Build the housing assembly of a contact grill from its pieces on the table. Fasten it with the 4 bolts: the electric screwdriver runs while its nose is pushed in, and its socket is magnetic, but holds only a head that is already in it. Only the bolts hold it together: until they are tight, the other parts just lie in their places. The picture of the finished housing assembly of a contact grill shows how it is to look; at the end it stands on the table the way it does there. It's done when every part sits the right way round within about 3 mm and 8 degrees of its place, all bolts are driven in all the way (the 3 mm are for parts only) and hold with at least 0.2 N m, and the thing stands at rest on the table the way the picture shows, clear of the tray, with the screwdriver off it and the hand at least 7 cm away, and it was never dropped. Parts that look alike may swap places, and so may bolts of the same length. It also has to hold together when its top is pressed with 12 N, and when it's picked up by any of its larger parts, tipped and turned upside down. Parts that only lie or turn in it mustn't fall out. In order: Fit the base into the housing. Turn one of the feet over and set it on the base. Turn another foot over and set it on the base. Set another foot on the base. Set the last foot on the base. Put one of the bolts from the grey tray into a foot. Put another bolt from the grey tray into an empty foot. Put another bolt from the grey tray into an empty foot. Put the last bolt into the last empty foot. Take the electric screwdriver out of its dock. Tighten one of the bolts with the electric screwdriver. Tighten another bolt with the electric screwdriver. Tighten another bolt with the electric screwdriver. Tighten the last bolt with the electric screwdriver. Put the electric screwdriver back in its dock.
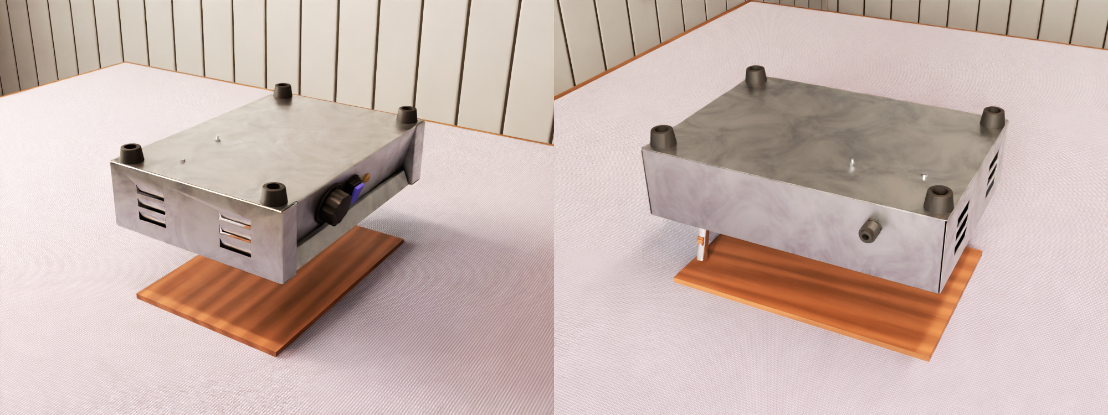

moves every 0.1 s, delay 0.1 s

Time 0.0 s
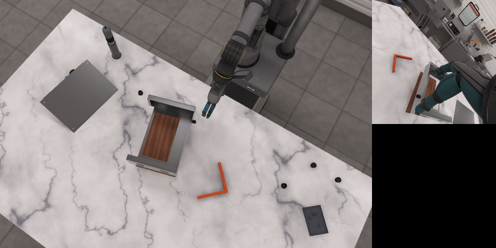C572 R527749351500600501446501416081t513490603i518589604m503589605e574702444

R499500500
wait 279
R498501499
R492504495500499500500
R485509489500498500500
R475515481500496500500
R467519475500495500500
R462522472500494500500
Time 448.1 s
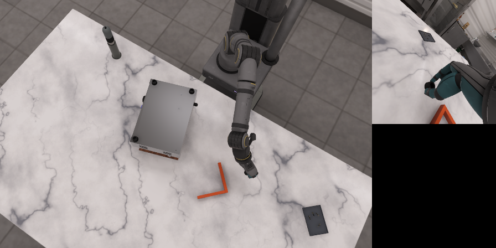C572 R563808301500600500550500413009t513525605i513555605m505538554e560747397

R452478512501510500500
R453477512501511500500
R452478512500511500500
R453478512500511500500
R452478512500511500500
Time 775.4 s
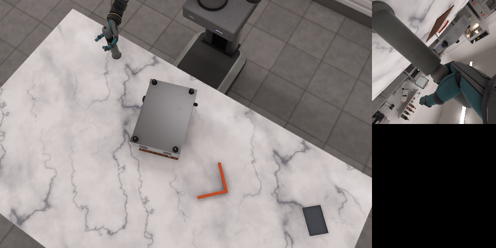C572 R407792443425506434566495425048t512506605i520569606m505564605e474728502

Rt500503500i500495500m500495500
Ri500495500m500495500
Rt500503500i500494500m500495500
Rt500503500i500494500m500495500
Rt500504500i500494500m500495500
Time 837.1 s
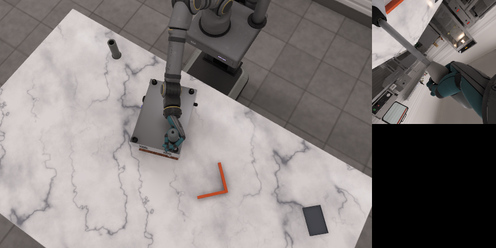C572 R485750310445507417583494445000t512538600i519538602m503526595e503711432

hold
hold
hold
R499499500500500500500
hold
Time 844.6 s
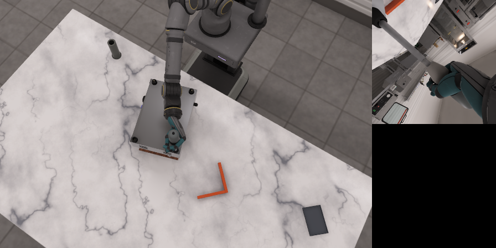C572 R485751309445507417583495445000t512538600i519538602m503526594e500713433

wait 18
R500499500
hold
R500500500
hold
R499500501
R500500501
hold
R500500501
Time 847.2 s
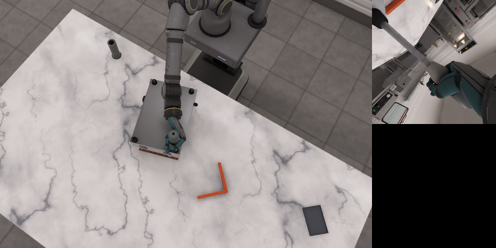C572 R485751309445507417583495445000t512538600i519538602m503526594e499713433

hold
R499500501
hold
R500500501
hold
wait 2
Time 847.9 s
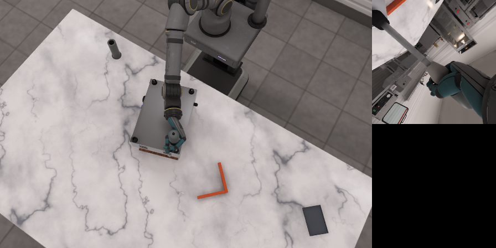C572 R485751309445507417583495445000t512538600i519538602m503526594e499713433

hold
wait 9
R499500500
hold
R499501500
R499502500
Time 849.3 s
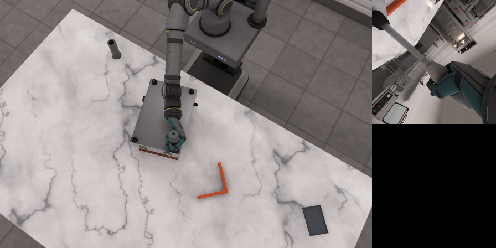C572 R485752309445507417583495445000t512538600i519538602m503526594e499713433

R499503500
R499504499
hold
hold
R499503500
hold
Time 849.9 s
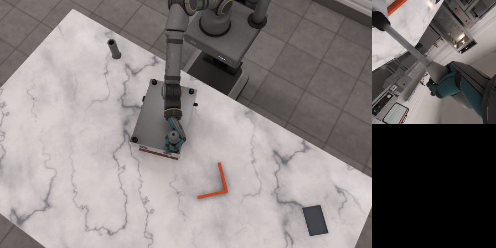C572 R485752309445507417583495445000t511538600i519538602m503526594e499714432

hold
R499503500
hold
R499503500
hold
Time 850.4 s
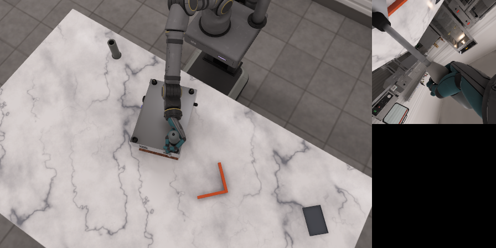C572 R485752309445508417583495445000t511538600i519538602m503526594e499714432

R499503500
R499504500
hold
hold
hold
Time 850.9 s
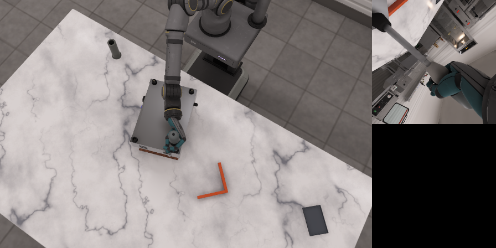C572 R485753309445508417583495445000t511538600i519538602m503526594e499714432

Rt505512495
hold
R499504500
hold
hold
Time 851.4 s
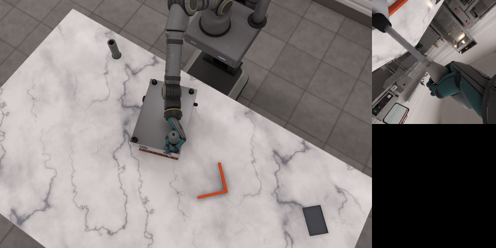C572 R485753309445508417583495445000t512539600i519537602m503526594e499714432

hold
hold
R499504500
hold
hold
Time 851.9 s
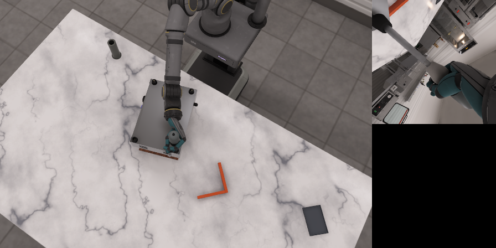C572 R485753309445508417583495445000t512539600i519537602m503526594e499714432

hold
hold
R499504500
hold
hold
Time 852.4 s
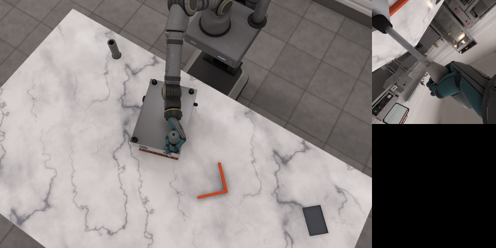C572 R485753309445508417583495445000t512539600i519537602m503526594e499714432

R499504499
hold
R499504500
R499504500
R499504500
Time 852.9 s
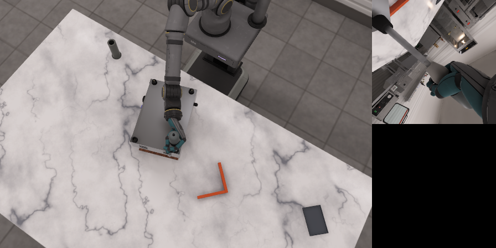C572 R485754309445508417583495445000t512539600i519537602m503526594e499714432

hold
hold
R499504500
hold
hold
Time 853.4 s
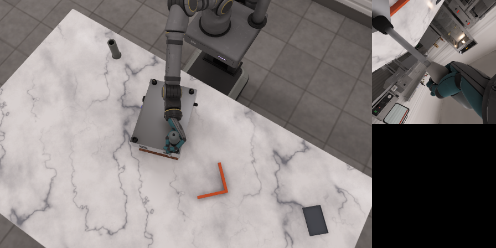C572 R485754309445508417583495445000t512539600i519537602m503526594e499714432

R499504500
hold
R499505499
hold
hold
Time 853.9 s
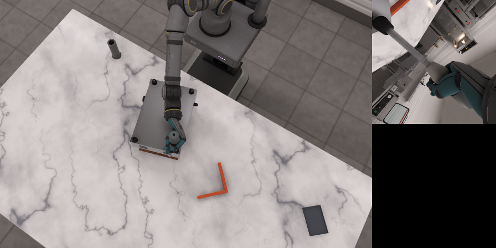C572 R485754309445508417583495445000t511539600i519537602m503526594e499715432

hold
hold
R499505500
hold
hold
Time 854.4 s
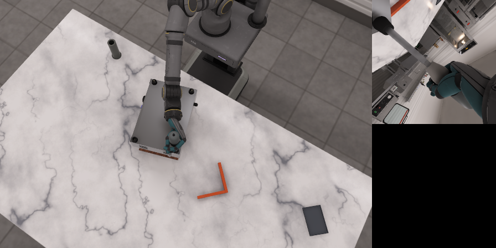C572 R486754309445508417583495445000t511538600i518537602m503525594e499715432

hold
hold
hold
hold
hold
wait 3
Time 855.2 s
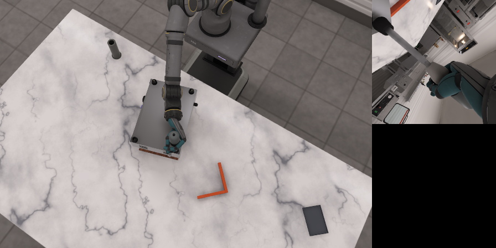C572 R486754309445508417583495445000t511538600i518537602m503525594e499715432

hold
hold
hold
hold
hold
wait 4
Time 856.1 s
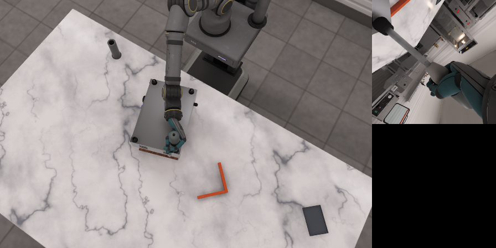C572 R486754309445508417583495445000t511538600i518537602m503525594e499715432

hold
hold
hold
hold
hold
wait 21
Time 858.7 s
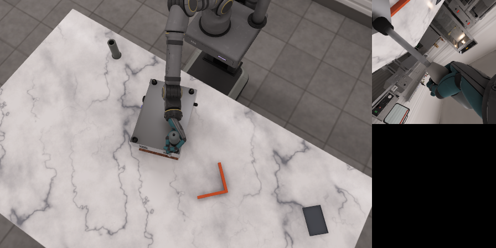C572 R486754309445508417583495445000t511538600i518537602m503525594e499715432

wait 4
R499500500
R498489500
R498477500
R498470500
R499470501
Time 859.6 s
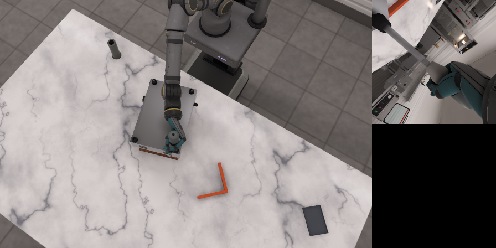C572 R485751308445508417583495445000t512538600i518537602m503525594e499713433

R500482501
hold
hold
hold
hold
hold
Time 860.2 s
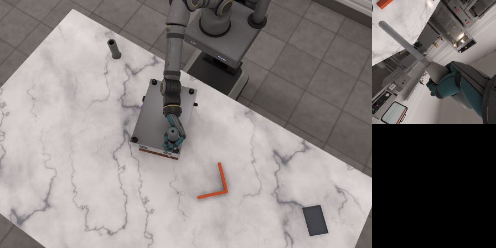C572 R485744308445507417583495445000t512538600i518537602m503525594e500711434

B499501500
B496508500
B489520500
B482533500
B476544499
B473550499
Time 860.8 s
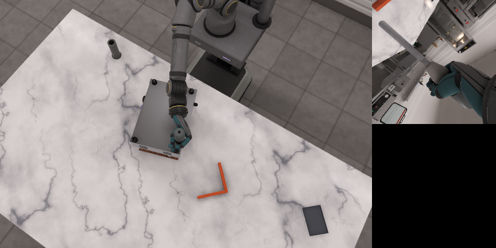C572 R493744308445507417583495445000t512538600i518537602m503525594e509711434

B471553500
B472551500
B475546499
B480536499
B487524500
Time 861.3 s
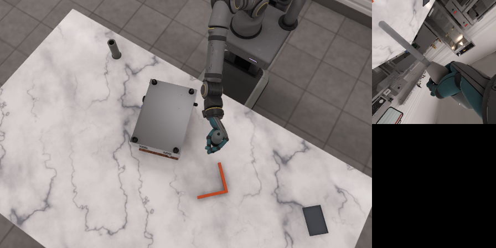C572 R523744306445507417583495445000t512538600i518537602m503525594e538711432

B494510500
hold
hold
hold
hold
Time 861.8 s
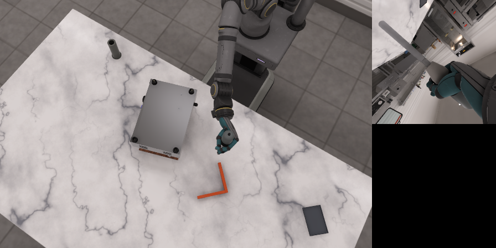C572 R529744306445507417583495444000t512538600i518537602m503525594e545711431

hold
hold
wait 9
R499499503
R496499511
R492498522
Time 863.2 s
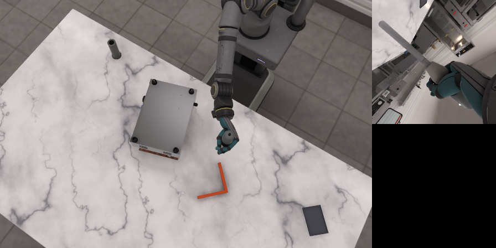C572 R529744306445507417583495445000t512538600i518537602m503525594e545711431

R486498537
R483498547
R481499554
R480499555
R480499555
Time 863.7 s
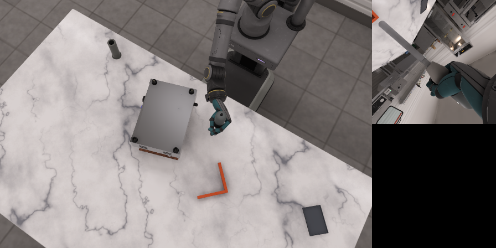C572 R523744325445507417583495445000t512538600i518537602m503525594e546703443

R480499554
R480499554
R480499554
R480499554
R480498554
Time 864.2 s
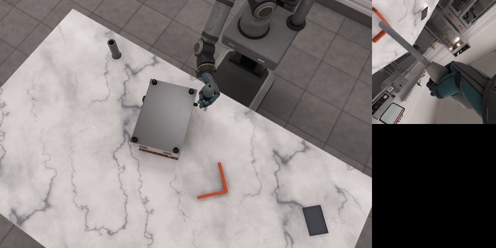C572 R514743349445507417583495445000t512538600i518537602m503525594e553695456

R479498554
R480499553
R481506549
R484511542
R488513528
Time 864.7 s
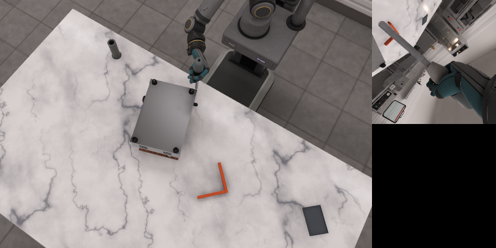C572 R506744373445507417583495445000t512538600i518537602m503525594e560691463

R493511515i495484489
R497507506
Ri495483489
Ri495483489
hold
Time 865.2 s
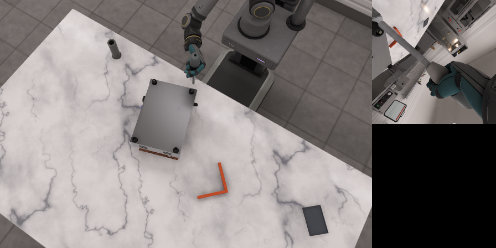C572 R504748379445507417583495445000t512538600i518537602m503525594e557692464

Ri495484490
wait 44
Rm500497497
hold
hold
Rm499497498
hold
Ri495484490
hold
hold
hold
hold
hold
hold
hold
hold
hold
hold
Rm500496497
hold
hold
hold
hold
hold
hold
hold
hold
hold
hold
hold
hold
hold
hold
hold
hold
hold
hold
hold
hold
hold
Rm499496496
hold
hold
Rm499497497
hold
hold
hold
hold
hold
hold
hold
Rm500497498
hold
hold
hold
hold
hold
hold
Rm499496497
hold
hold
hold
R499500499
R499500494500500501500
R499500490499499502500
R500501487499499502500
R500502487499500502500
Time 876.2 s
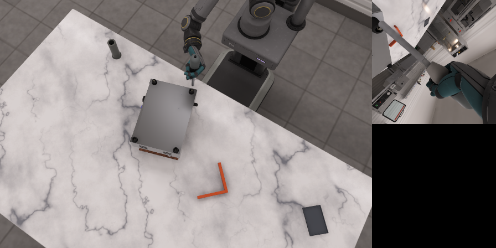C572 R504748377445505416583496445000t512538600i518537602m503525595e556692464

R500502489
R499503493500500501500
hold
hold
hold
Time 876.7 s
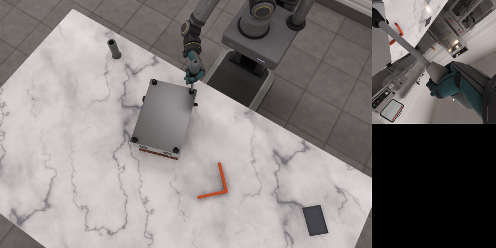C572 R503749373445503416584497445000t512538600i518537602m503525595e553694463

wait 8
Rt504512495
hold
hold
hold
hold
Rt504512496
hold
hold
Rt504513495
R500500500
hold
hold
R500500500
R500501500
hold
hold
R500500500
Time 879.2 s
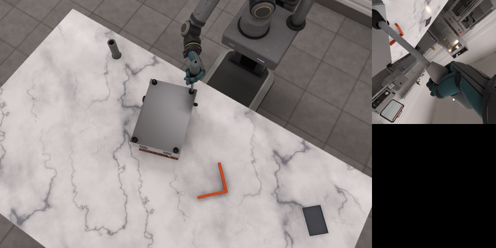C572 R504750373445503416584497445000t511538600i518537602m503525595e553694463

hold
R500501500
hold
hold
hold
Rm499496496
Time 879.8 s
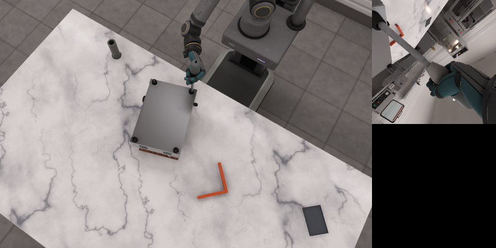C572 R504750373445503416584497445000t511538600i518537602m503525594e553694463

hold
Re501500495
hold
Rm500497497
hold
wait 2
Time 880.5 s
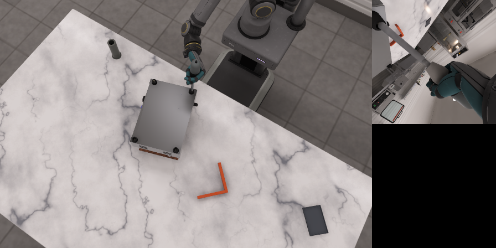C572 R504750373445503416584497445000t511538600i518537602m503525594e553694462

hold
Rt505512495
hold
Rm499497498
R497500498501498499500
R495499495502494497500
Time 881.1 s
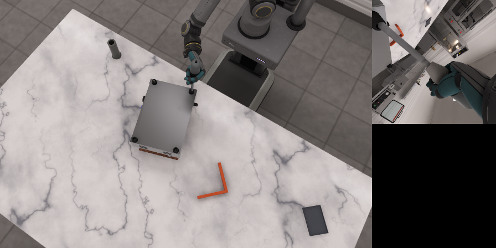C572 R504750373445503416584497445000t511539600i518537602m503525594e553694462

R494499494502489496500
R497499495502486497500
R501499497501485498500
R503500498500484499500
R504500499500484500500
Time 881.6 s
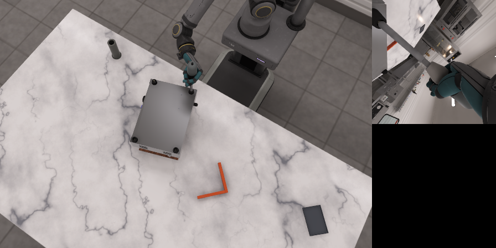C572 R503750371460508409591494459000t511539600i518537602m503525594e547697461

R503501499500484500500
R504501499501485500500
R504501499500484500500
R503501499500490500500
R500500500500500500500
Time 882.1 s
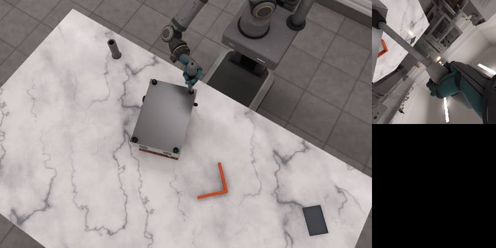C572 R506750370484508402598494483000t511539600i518537602m503525594e540702459

R498500500500509500500
R496500501500514500500
R495500501500516500500
R496500501500516500500
R496499501500516500500
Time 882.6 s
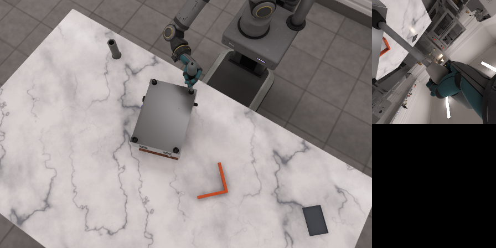C572 R505751370473508404596494473000t511538600i518537602m503525594e543700460

R496500501500516500500
R496500502500516500500
R496500502500515500500
R497500502500512500500
R498500500500507500500
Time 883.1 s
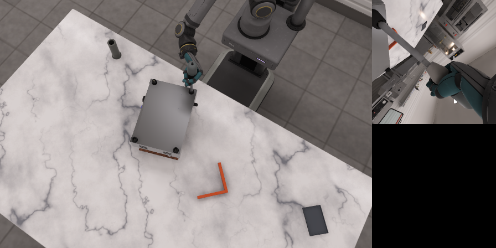C572 R502751372450508414586494450000t511539600i518537602m503525594e550695461

hold
hold
R499499500
hold
hold
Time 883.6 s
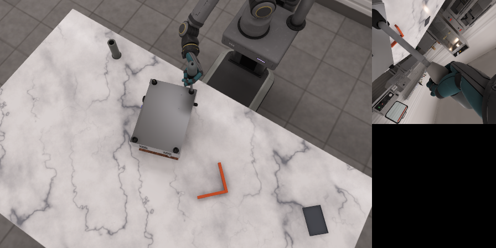C572 R502751372445508417583494445000t511539600i518537602m503525594e552694461

Rt504512496
hold
Re505499492
Rt504513495
hold
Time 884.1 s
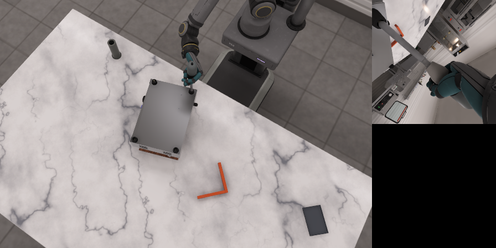C572 R501750372445508417583494445000t511538600i518537602m503525594e552694461

R500500500
hold
hold
R499500500500502500500
R498500501500506500500i495484489
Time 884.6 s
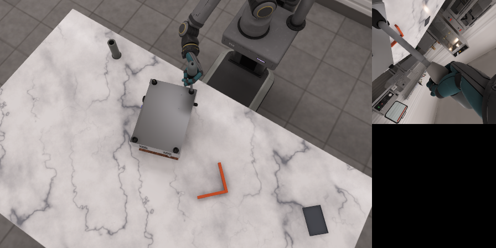C572 R502750372445508417583494445000t511538600i518537602m503525594e553694459

R497500501500511500500
R497500502500514500500
R497500502500516500500
R497500503500516500500
R497500503501516500500m500496497
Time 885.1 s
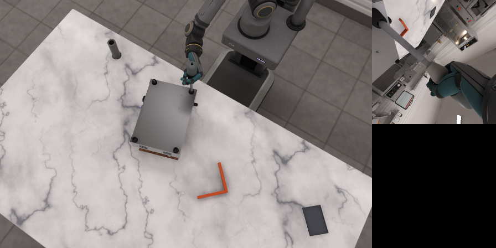C572 R500750373432508427573494432000t511538600i518536601m503525594e558692460

R497500503501515500500
R497500503500515500500
R498499503500515500500
R498500502500512500500
R500500500500503500500
